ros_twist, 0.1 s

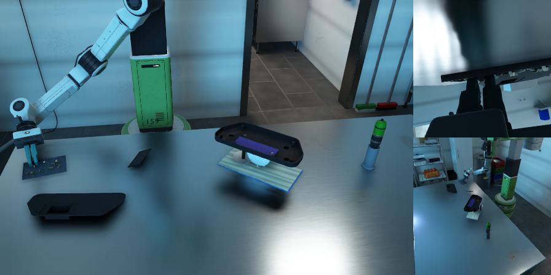R 575 -439 21, 82 23 -53, -28 96 0, 8. Base. Camera 1738 37 844, -83 11 -55, 13 99 0

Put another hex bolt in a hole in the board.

twist: {linear: {x: 0.000, y: 0.002, z: 0.030}, angular: {x: 0.00, y: 0.00, z: 0.00}}
gripper: {position: 0.007}
cmd_vel: {linear: {x: 0.000, y: 0.000}, angular: {z: 0.00}}
